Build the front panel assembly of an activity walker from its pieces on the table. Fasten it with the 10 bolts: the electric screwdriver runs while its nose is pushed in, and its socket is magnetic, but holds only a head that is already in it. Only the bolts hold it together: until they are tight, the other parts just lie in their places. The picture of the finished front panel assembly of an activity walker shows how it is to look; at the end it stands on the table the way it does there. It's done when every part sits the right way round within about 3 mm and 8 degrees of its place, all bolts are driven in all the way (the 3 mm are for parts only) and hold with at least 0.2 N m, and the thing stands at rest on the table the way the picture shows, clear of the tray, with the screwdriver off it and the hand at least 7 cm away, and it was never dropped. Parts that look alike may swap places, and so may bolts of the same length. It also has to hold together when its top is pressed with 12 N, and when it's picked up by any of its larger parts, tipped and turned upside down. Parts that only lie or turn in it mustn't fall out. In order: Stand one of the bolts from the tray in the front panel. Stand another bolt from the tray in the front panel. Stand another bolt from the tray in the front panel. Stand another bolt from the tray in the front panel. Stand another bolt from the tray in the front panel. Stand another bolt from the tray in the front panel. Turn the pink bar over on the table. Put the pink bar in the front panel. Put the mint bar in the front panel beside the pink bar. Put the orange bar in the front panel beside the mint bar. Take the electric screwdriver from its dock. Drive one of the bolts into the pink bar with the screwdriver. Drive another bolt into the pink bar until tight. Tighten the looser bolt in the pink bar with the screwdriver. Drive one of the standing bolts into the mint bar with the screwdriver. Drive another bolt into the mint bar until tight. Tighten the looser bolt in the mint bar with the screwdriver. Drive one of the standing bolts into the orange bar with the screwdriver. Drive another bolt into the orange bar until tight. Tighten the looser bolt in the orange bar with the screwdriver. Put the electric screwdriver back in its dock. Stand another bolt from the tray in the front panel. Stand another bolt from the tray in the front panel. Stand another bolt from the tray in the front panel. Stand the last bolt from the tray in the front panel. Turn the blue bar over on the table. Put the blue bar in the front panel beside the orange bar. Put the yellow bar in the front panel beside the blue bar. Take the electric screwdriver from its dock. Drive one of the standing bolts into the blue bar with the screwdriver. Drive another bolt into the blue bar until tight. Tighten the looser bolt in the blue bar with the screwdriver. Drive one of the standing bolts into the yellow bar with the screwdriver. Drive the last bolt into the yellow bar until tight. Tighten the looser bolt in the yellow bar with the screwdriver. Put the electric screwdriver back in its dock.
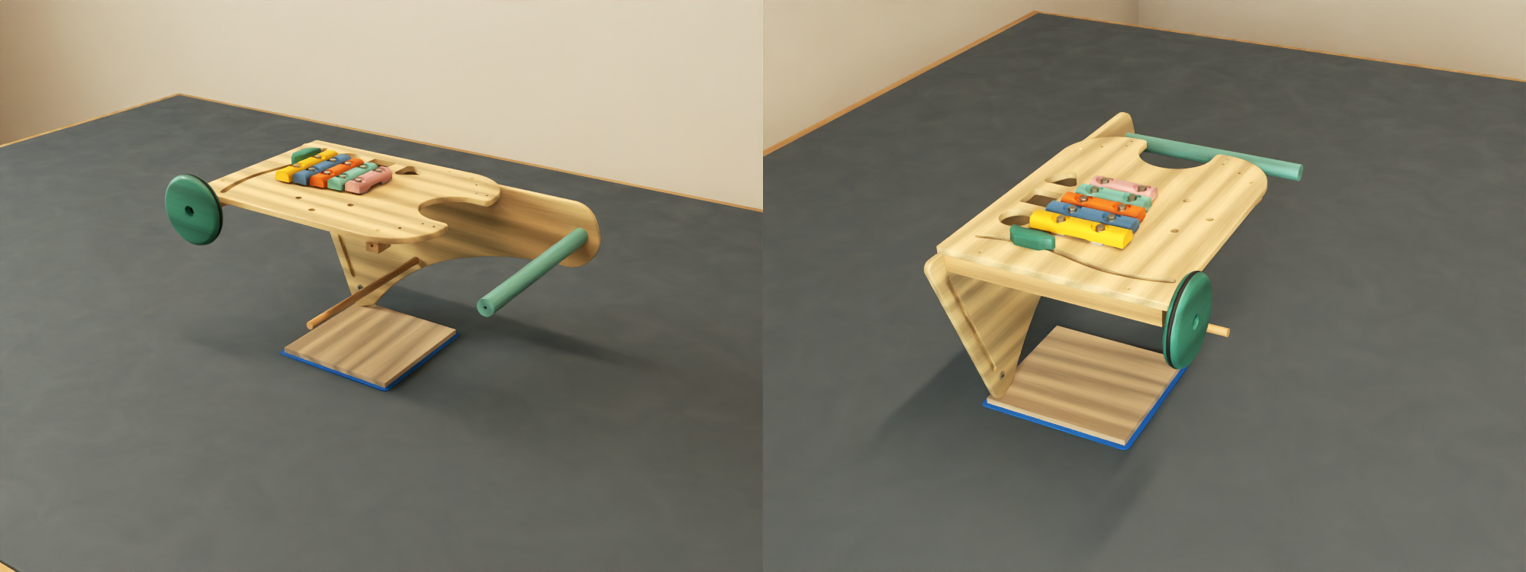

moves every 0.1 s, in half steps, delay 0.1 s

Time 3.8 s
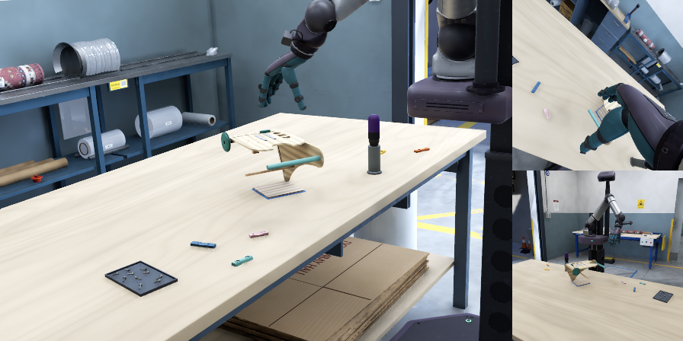C516 R517573645501600500420501560096t515488623i521606624m504606625r487607622l472604602e617476641

R501498502
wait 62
Rm500499500
Ri498500500m500485500r500492501l500499501
Ri496500500m500453485r500462496l502480507
Ri495500500m501445465r502437471l505448498
Rm502458453r502446450l507437471
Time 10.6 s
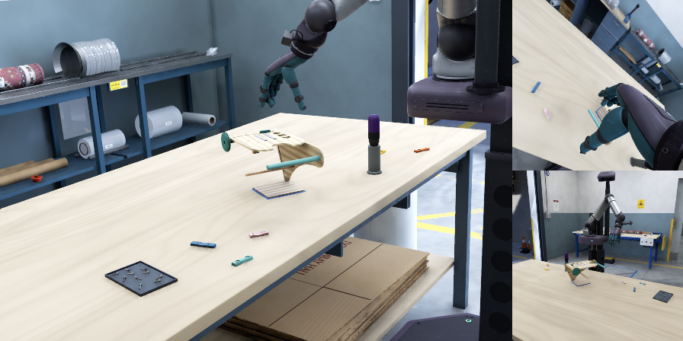C516 R517573645501600500420501560086t515488623i518605624m504573619r487582621l473592607e617476641

Ri498500500m502482464r502473451l505458452
Rr501495472
Rm501498494l500500482
hold
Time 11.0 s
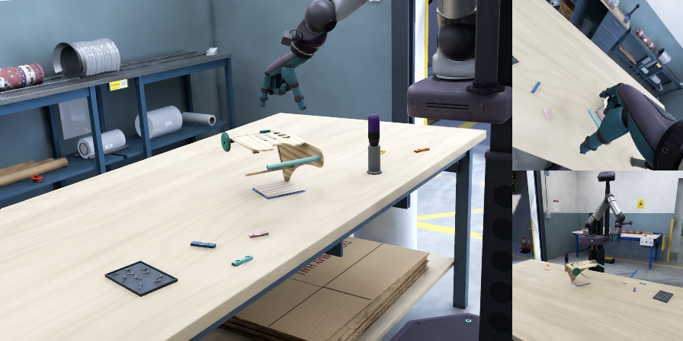C516 R517573645501600500420501561072t515488623i516605624m506544576r490540568l478539563e617476641

Rm500500499r500500499l501500498
hold
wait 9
B500504500
B499511500
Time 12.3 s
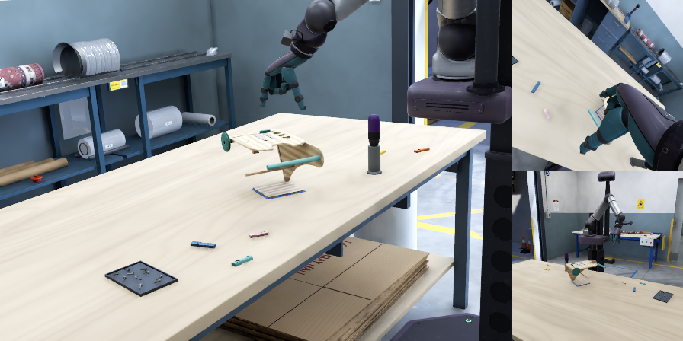C516 R517573645501600500420501560072t515488623i516605624m506544574r490540567l479539560e616476641

R502500499 B499519500
B498527499
B498534499
B497541499
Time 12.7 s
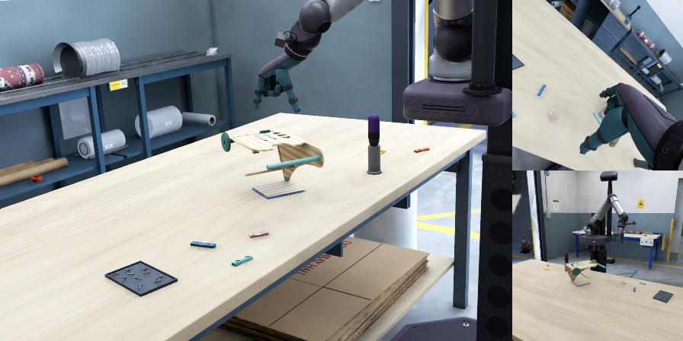C516 R511573636501600500421501561072t515488623i516605624m506544574r490540567l479539560e610476632

B497547499
B497552499
B497556499
B497559499
